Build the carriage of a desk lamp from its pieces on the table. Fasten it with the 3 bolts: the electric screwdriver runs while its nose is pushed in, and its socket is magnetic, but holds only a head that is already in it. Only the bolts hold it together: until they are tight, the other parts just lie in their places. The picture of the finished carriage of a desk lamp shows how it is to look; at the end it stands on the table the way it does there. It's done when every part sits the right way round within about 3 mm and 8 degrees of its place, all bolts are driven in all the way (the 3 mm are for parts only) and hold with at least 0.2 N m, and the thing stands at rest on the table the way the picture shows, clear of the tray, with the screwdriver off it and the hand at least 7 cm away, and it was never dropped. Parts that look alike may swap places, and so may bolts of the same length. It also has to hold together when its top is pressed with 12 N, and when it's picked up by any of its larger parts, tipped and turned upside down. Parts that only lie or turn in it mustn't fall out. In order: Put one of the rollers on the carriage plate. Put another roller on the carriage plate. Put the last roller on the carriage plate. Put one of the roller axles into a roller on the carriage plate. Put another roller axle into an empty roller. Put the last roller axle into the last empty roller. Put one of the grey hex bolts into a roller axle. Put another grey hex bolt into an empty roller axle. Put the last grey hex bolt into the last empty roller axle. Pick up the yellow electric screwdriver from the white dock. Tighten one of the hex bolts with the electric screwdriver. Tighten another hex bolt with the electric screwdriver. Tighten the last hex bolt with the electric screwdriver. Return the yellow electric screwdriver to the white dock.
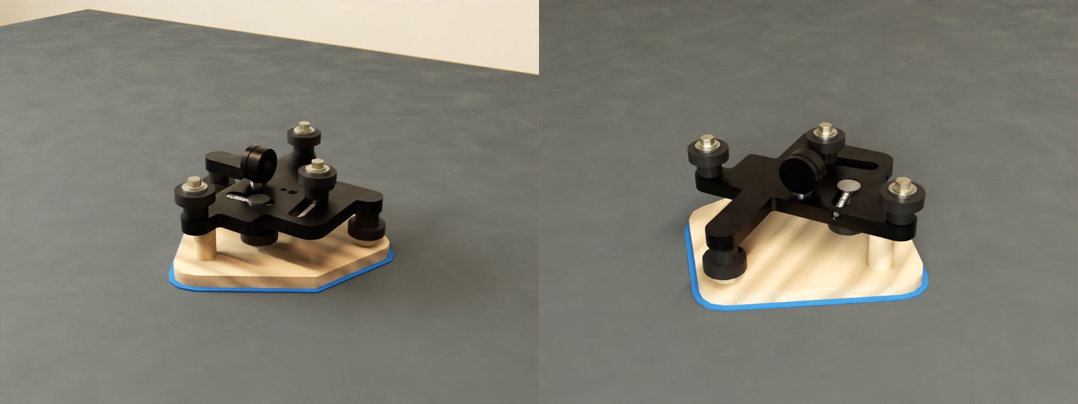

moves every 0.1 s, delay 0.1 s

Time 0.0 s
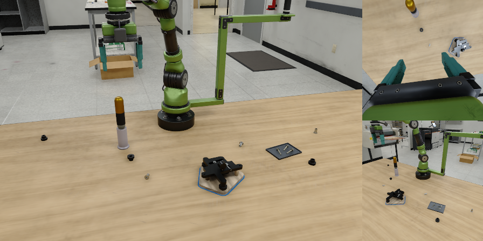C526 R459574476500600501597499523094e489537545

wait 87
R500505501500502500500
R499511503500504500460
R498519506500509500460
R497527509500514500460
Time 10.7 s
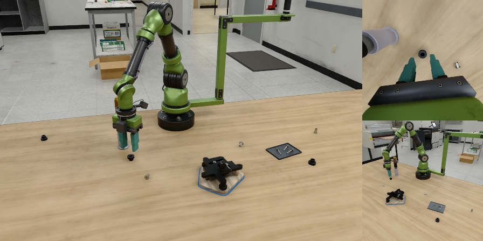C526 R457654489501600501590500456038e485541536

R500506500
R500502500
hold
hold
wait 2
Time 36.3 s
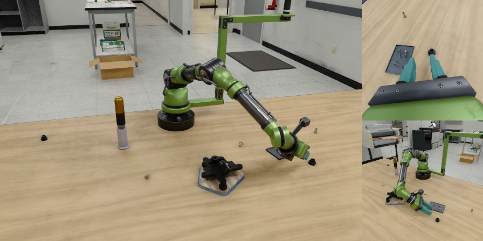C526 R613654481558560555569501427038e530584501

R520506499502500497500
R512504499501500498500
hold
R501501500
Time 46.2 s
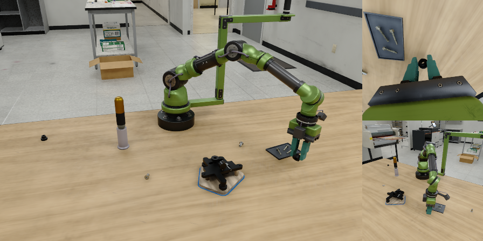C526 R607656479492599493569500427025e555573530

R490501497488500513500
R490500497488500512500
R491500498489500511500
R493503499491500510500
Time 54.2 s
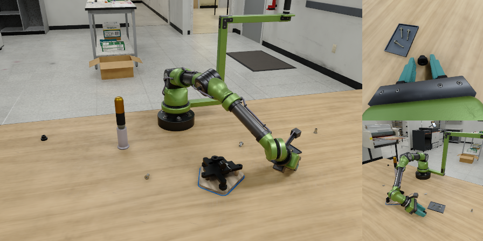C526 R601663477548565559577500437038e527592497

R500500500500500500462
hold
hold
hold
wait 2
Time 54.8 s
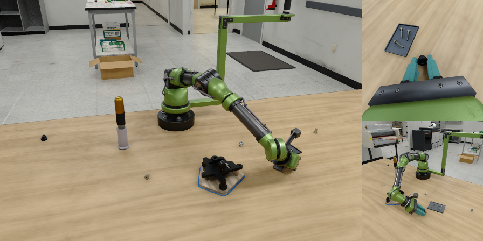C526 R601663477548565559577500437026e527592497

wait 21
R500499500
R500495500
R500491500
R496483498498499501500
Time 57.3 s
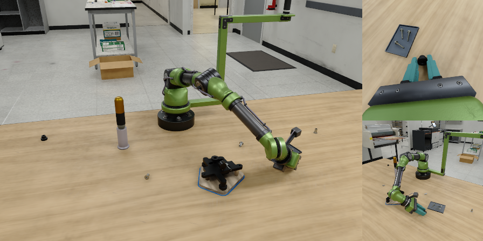C526 R601662477548565559577500437025e527591497

R489476496497499503500
R479472492494499505500
R470471489491499507500
R464471486490498509500e484467511
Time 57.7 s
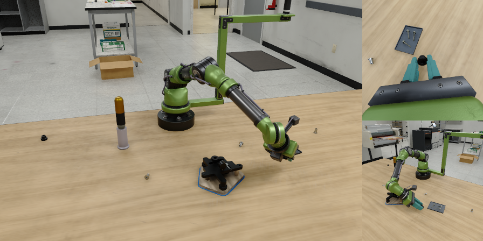C526 R596652475544570555578500438025e524582499

R460473484489498510500
R457476484487498510500
R455480486486497511500
R453486486485497512500
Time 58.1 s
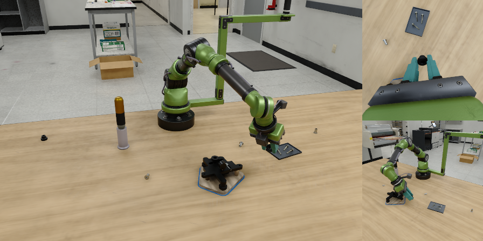C526 R578640468533585542579499439025e517567505

R451492486484498512500
R450497485483498513500
R450502484483497513500
R451508485482497513500
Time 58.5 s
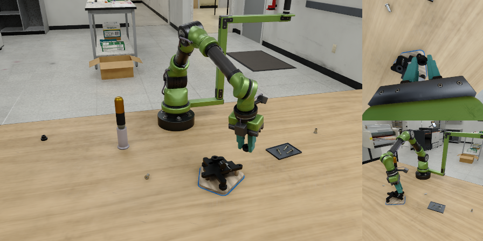C526 R554636461512598517582500443025e512555515

R451513487482497513500
R455516488483498512500
R460518489484498510500
R467516491487498508500
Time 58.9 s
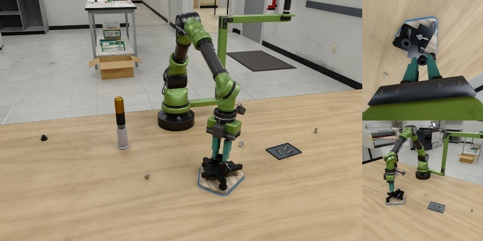C526 R533643455494599491584500446025e510548523

R474512493490499506500
R483508495493499504500
R491505498496499503500
R496502499
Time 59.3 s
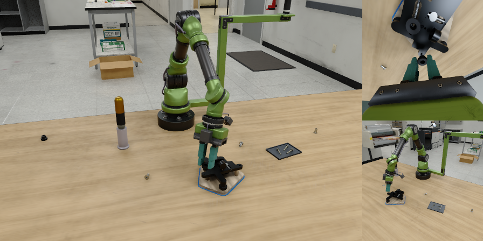C526 R523648452486596477585500448025e510547525

hold
hold
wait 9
R500501500
R500502500
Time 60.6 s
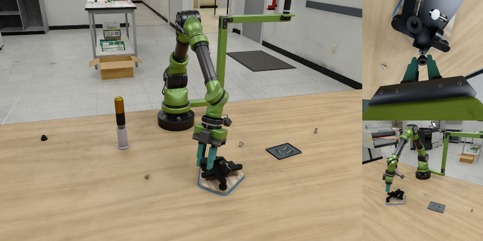C526 R522648452485596476586500448025e510547525

R500503500
R500504500
R501505500
R501505500
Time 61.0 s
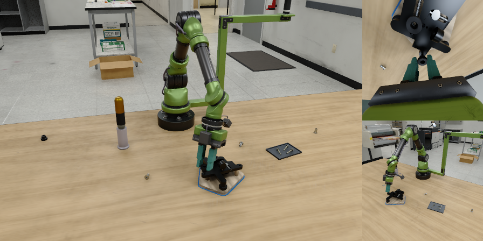C526 R522649452485596476586500448025e510547525

R500504500
R500503500
R501503500
R501504500
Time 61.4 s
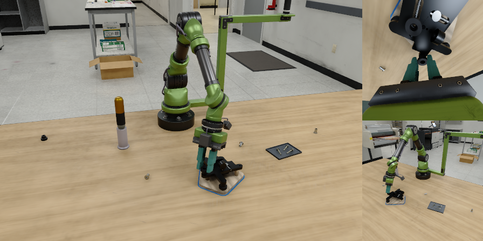C526 R522651452485596476585500448025e511548524

R500503500
R500500500
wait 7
R500500500500500500514
R500500500500500500509
hold
hold
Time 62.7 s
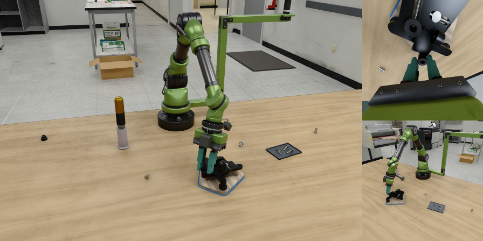C526 R523652452485596476586500448025e511548524

hold
hold
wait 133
R500495500
R499490501500500500504
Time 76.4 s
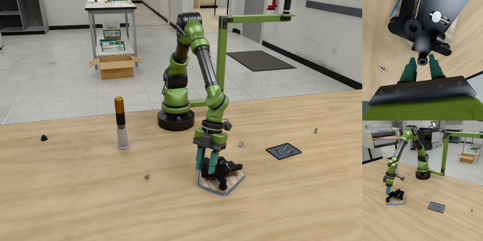C526 R523652452485596476586500448034e511548524

R492486503502498499500
R481485507504495498500
R469489511506492497500
R460495515508489496500
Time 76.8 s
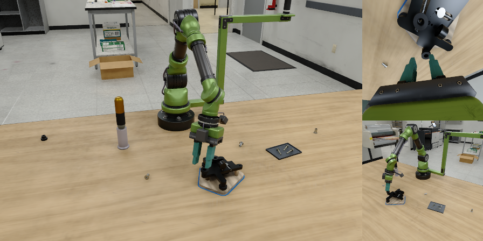C526 R520647453487597478587500450034e507545527

R455498516509487496500
R454499517510487497500
R454499519510486497500
R454499521511486497500
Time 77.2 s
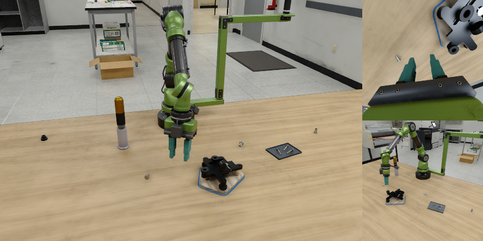C526 R502644460496599488594500466038e496543530

R453498523512485498500
R452498523512484499500
R452499523513484500500
R452501524513484500500
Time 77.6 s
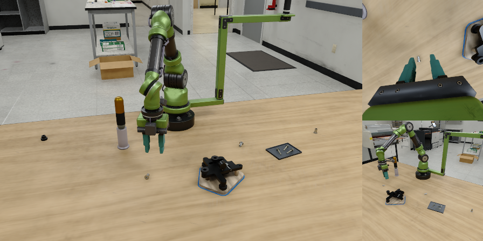C526 R482643470501600505599500487038e487543531

R452500523513484501500
R450499522514483502500
R449500521514483503500
R450502519513483504500
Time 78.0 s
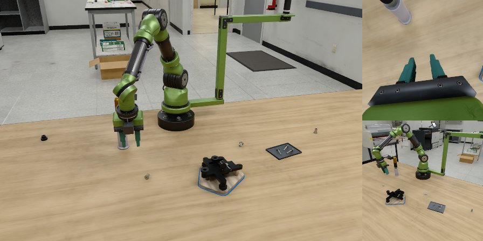C526 R457643481496596527599500515038e480546528

R451502518513484504500
R451503518512484505500
R450505518511485505500
R449506517510485506500
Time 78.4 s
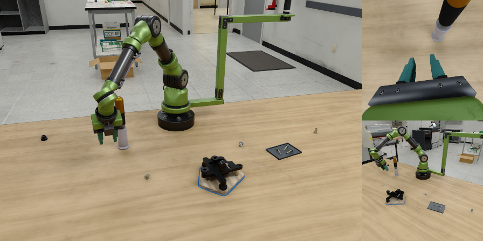C526 R435644490482589543592500539038e475551524

R450506518509486506500e486510495
R450506519509487506500
R451507520508487507500
R453507522507488507500
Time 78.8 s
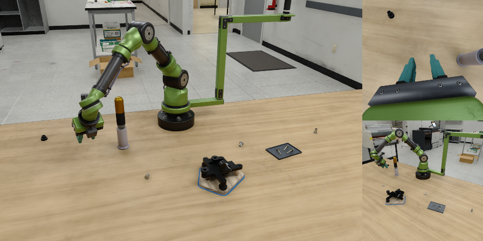C526 R412647498466580550582499558038e468556521

R454507524507488507500
R454507525506488507500
R455509526505489506500
R457511527505490506500
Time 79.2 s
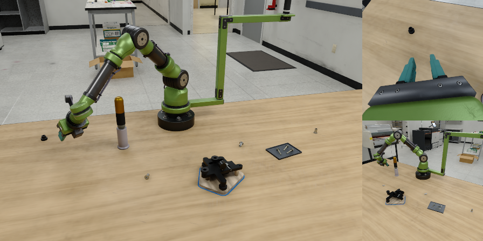C526 R391650508449570550570500572038e463559521

R460510525505490507500
R464508522504491507500e491511495
R470506519503492505500
R475505516502494504500
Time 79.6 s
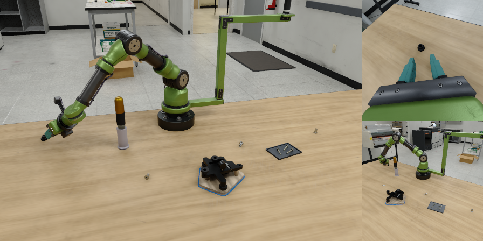C526 R373654520435560547558499581038e458564520

R482504511501496503500
R490502506501497502500
R496501503
hold
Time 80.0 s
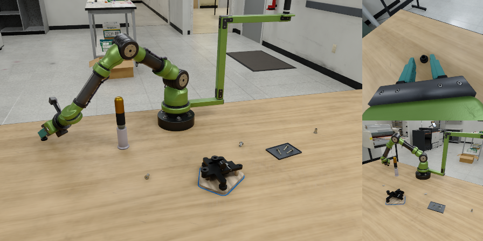C526 R365656525430556544553500585038e455567519

hold
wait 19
R499500500
R498501501
R498502501
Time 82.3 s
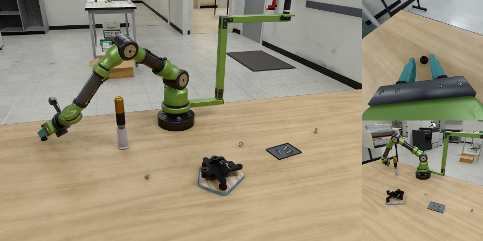C526 R364656525429556543552500585038e455567519

R498503502e501503496
R498503502
R497503501e501505495
R496504502
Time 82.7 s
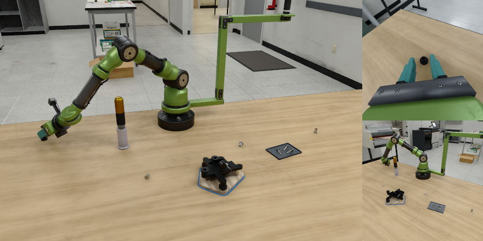C526 R363657526429556543552500585038e455568518

R496504502
R496503503
R496503503
R496503503
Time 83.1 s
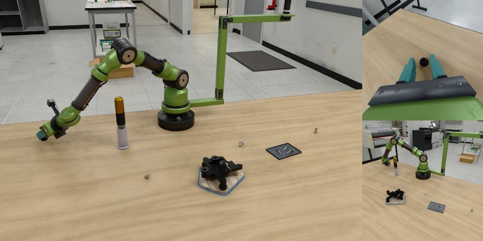C526 R362659527429556543552500585038e454570517

R497504503
R497504502500500501500
R496504502
R497505501
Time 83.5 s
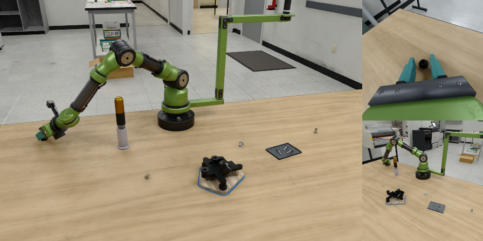C526 R360661528429555543552500585038e453572517

R498505502
R499505501
R500505500
R501505500
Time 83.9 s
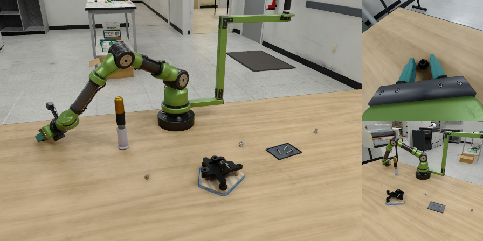C526 R359663529429555543552500585038e451574517

R501505500
R500500500
hold
hold
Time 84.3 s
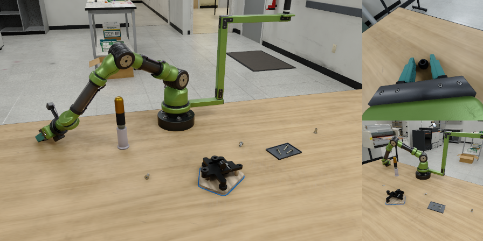C526 R359663529429555544552500585038e452574516

hold
hold
hold
R500500500500500500462
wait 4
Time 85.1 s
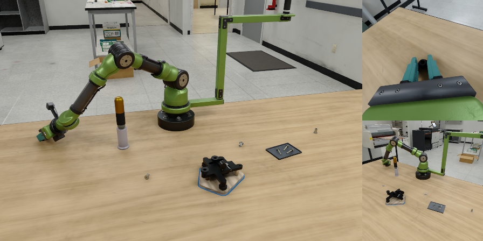C526 R359663529429555543552500585026e451574516

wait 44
R501500500
R502496499499500499500
R502491497499500498500e504492502
R503485496499501497500
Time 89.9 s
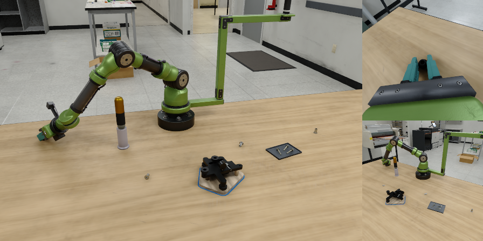C526 R360662528429556543552500585025e452573517

R505481495498501497500e507485506
R508483492496502495500e508484507
R512488488495502492500e506485508
R517493483493503489500e504487509
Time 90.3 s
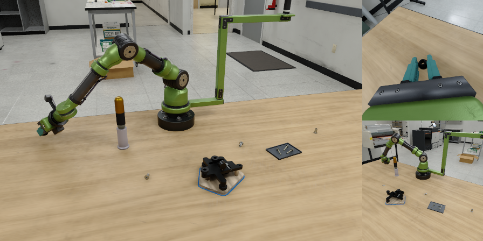C526 R363655525435563542554500584025e455567519

R521498479491504486500e503489509
R522500477490504485500e502492508
R522500476489504485500e501494506
R523500475489504485500e501496505
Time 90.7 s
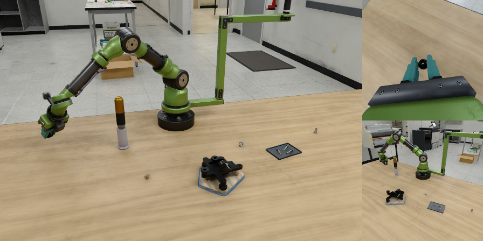C526 R372654516452580535559500581025e457562523

R524500476489504485500e500497503
R524501476488504485500e500499502
R523501476488504485500e500500500
R522501477488504486500e499501499
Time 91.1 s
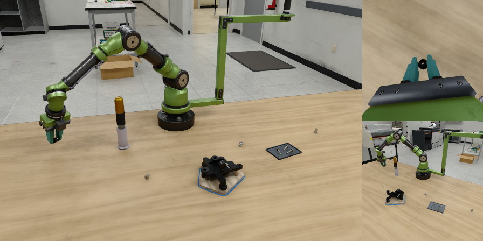C526 R381654506471593524563500577025e457561524

R522502477488504486500e499502499
R522502477488504486500e499503498
R523502477488504486500e499503497
R523501476487505487500e500502498
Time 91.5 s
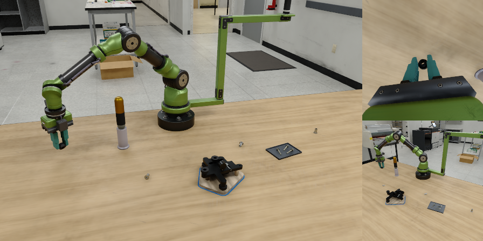C526 R391654496493600507568500573025e457561524

R523500477487505487500e500502497
R523501477487504487500e499502498
R522501476487504488500e498503499
R521500478487504488500e498503499
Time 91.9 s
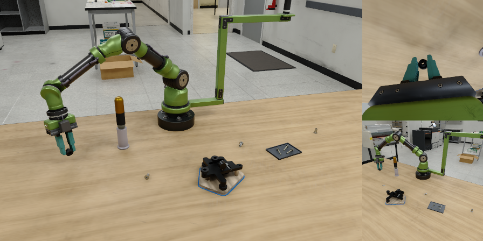C526 R403655484515598484573500568025e457562522

R520500479487503489500
R516501482489503491500e497503500
R512503487492503493500
R508508492495502496500e498505496
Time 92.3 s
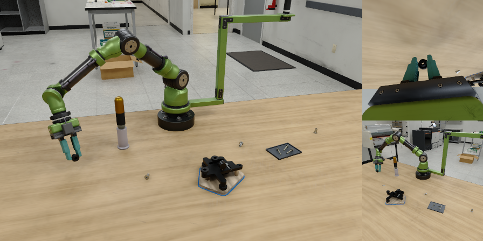C526 R410655476527591468576500564025e456563522

R504511495497501498500
R503512497498500498500
R503511498
R503510498499501499500
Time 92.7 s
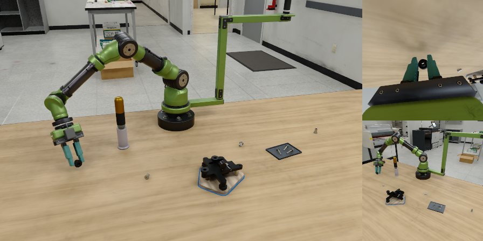C526 R413659473531587462578500563025e454566521

R503510498499501499500
R501508499499500499500
R500505499499500500500
R500503499
